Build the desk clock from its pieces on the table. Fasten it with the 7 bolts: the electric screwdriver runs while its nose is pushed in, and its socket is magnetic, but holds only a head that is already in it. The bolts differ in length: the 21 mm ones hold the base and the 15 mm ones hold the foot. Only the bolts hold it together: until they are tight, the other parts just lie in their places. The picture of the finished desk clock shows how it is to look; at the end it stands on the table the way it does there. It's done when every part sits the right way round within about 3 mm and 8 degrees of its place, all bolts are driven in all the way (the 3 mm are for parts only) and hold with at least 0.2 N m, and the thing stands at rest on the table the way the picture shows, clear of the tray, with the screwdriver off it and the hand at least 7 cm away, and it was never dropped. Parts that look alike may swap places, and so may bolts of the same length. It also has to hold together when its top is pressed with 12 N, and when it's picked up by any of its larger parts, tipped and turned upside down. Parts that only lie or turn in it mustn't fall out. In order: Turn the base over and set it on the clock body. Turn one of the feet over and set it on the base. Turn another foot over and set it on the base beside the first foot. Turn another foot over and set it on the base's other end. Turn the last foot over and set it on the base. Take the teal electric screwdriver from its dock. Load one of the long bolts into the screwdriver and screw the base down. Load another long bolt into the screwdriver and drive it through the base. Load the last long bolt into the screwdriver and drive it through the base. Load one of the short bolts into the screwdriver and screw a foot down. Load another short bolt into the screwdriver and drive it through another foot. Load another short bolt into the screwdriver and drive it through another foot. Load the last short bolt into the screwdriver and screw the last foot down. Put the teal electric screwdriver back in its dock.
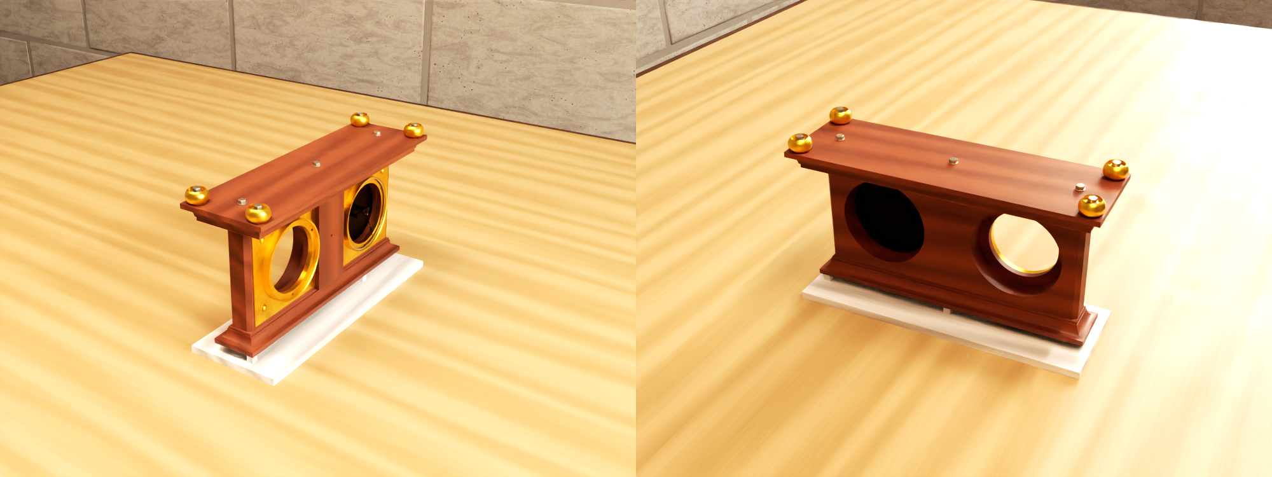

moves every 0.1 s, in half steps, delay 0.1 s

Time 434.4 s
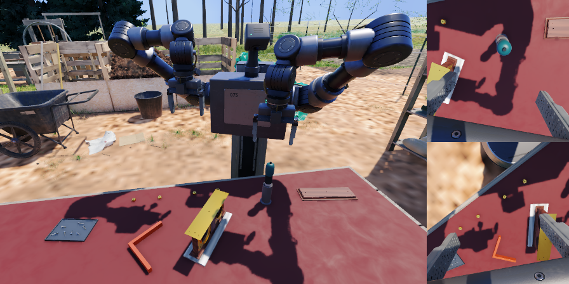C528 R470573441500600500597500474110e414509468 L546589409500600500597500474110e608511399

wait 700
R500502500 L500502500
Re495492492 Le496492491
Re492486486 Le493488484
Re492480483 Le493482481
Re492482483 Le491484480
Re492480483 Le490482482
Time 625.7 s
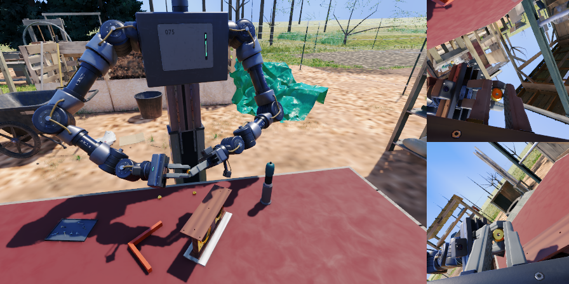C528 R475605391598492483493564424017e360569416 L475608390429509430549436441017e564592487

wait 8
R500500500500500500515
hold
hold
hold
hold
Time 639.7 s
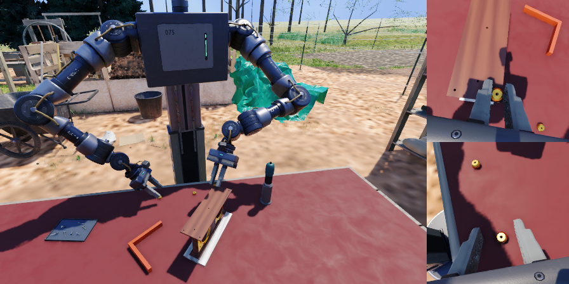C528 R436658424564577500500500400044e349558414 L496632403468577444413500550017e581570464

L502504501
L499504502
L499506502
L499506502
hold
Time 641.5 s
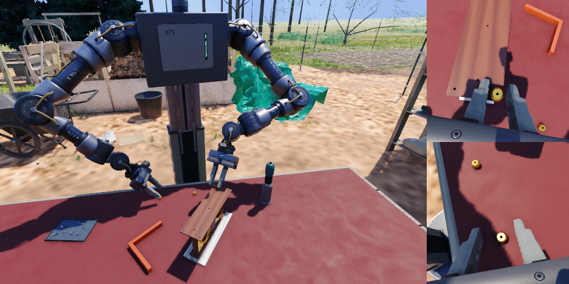C528 R436658424564577500500500400044e349558414 L496633403468577444413500550025e581570465

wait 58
R500502500500500500484
R500506500
R500510500
R501512498
R501514498
R500514500
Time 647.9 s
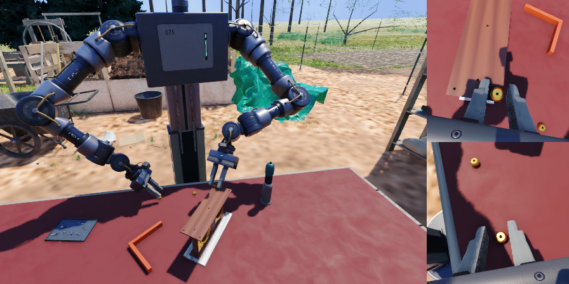C528 R436660424564577500500500400028e350560414 L496633403468577444413500550025e581570465

R500512500
R500512500
R502512501
R502512501
R500508500
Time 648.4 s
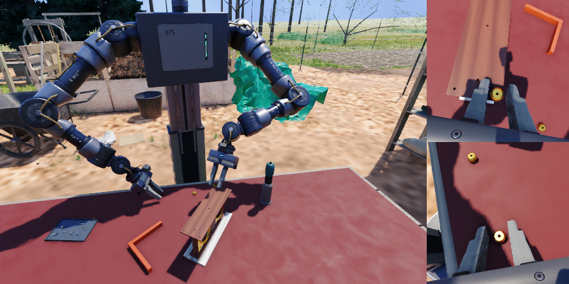C528 R436663424564577500500500400028e352562415 L496633403468577444413500550025e581570465

R500506500
R499506502
R501506503
R500506500
R500506500
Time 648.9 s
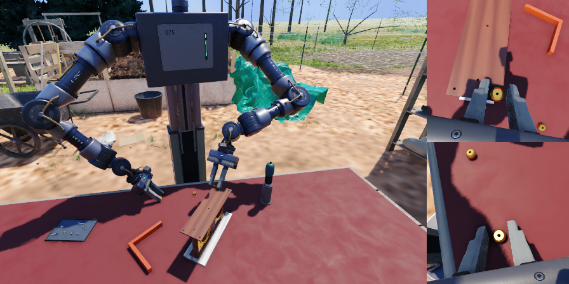C528 R436664424564577500500500400028e352562415 L496633403468577444413500550025e581570465

R500500500
hold
hold
hold
hold
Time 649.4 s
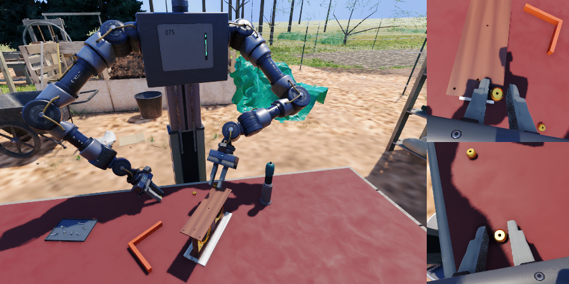C528 R436665424564577500500500400028e352563415 L496633403468577444413500550025e581570465

hold
hold
hold
R501500498500500500472
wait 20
R500496500 L500498500
R500494500 L499494502
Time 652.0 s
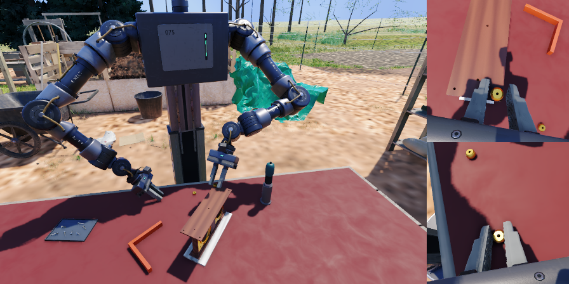C528 R436665424564577500500500400017e352562415 L496633403468577444413500550025e581570465

R498488499 L500488500
R497484501 L500482500
R497480501 L501480498
R500480500 L501478498500500500519
R504476498501500498500 L498476496503486518500
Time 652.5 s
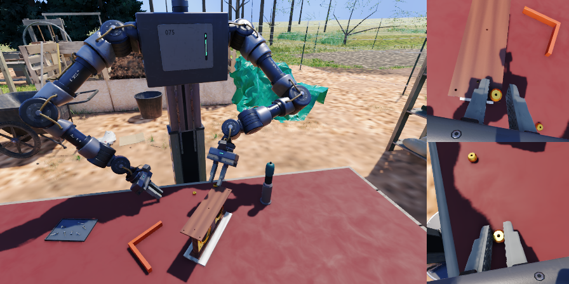C528 R436662424564577500500500400017e351561415 L496630403469577444413500549025e581569464

R505470496502502497500 L493472493506466544500
R516456489505508489500 L489472491511450566500
R530440478507514481500 L488472488514444577500
R546428467512520470500 L487476487518446581500
R556422455517524461500 L488480485521450584500
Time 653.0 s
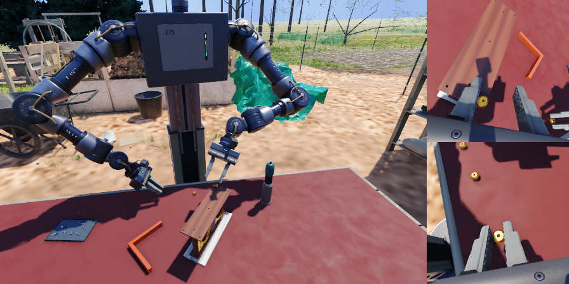C528 R440651421570571499494504400017e347556415 L494623401457565438411458518044e583576476

R566418447522528453500 L486482484524454587500
R568416443525528447500 L486482484527458587500
R570416444529526445500 L487482487530462589500
R567418445530524443500e523530505 L487480487533468588500
R565418444530520443500 L487482487534472589500
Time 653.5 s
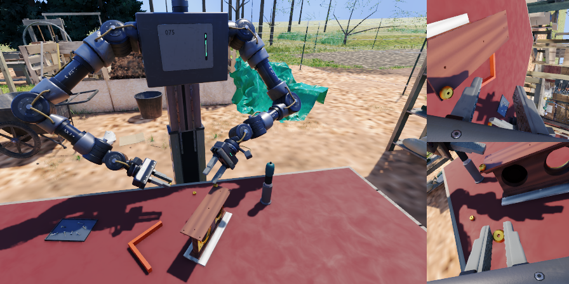C528 R456631408592538492479530407017e348560416 L490618398441542431464410476044e579584488

R561416443531518446500 L487482487536476590500
R558416444529514450500 L484484488539482590500
R555416449527510453500 L480480487540488588500
R547430458520506463500 L480482487533494572500
R539446467514502473500 L477482488524496552500e472514497
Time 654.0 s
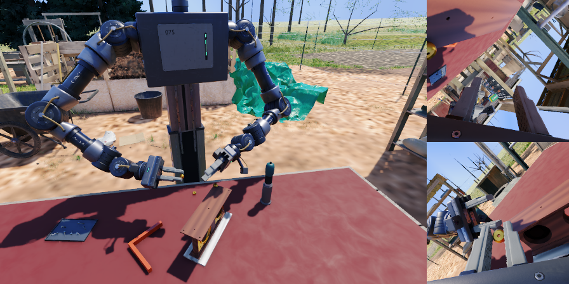C528 R470611395599500485488559420017e356568417 L486614394431516430536423447044e571591493

R525468478507502485500 L480486490514498527500
R515484488 L485490493
R505494496 L492496498501500503500
R501498498500500500500
hold
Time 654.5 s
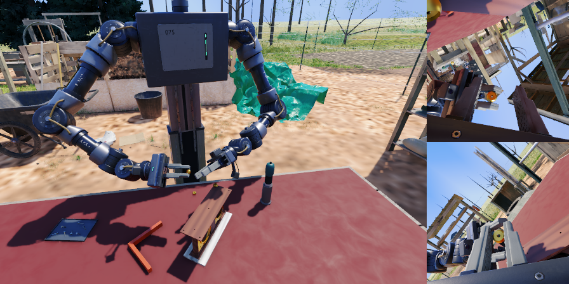C528 R475605391598491484493564423017e359569417 L483612393429509430550436442044e568592492

hold
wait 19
L498498499500500500484
L492496498
L482492496
L472488492
